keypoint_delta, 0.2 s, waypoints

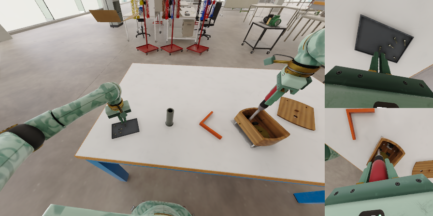R 444 307 328, 0 100 0, 58 0 82, 35. L -220 501 360, 0 100 0, -91 0 -42, 5. Base. Head 6 48. Camera 1299, 0 74 67, 100 0 0

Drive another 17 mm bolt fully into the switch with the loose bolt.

R499507500506499508494499490 L500500500495500498504500502
